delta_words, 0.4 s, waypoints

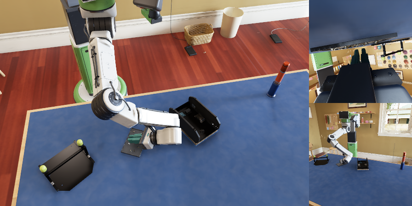R -110 1024 663, -85 46 24, -28 0 -96, 9. Base. Camera 1819, 0 75 66, 100 0 0

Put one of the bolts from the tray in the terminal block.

R right 10 down 5 away 34 ccw 2 open 1
